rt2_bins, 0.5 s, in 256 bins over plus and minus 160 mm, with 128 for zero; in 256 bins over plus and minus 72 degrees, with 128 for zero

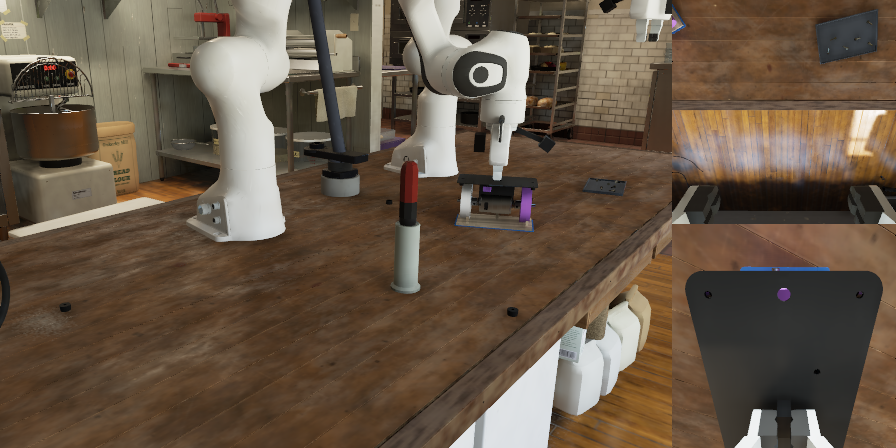R 424 16 111, 0 0 -100, 42 -91 0, 7. L 599 332 387, 0 0 -100, 0 100 0, 80. Camera 974 -1153 396, -62 72 -30, 76 65 0

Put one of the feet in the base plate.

0 128 128 129 128 128 128 178 128 128 128 128 128 128 0
